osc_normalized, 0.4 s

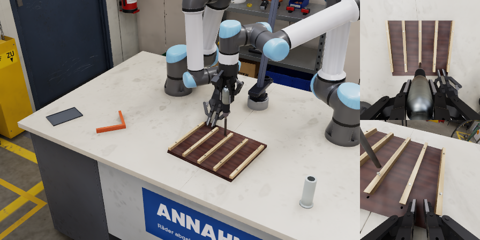R 292 -96 39, 69 1 -72, 16 -98 14, 14. L 368 9 233, 0 0 -100, -10 -99 0, 35. Camera 1658 631 1026, -71 -46 -54, -54 84 -2

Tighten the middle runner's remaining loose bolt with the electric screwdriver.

[0.000, 0.000, 0.000, 0.000, 0.000, 0.000, 0.66, -0.021, 0.006, 0.000, 0.000, 0.000, 0.000, 0.40]
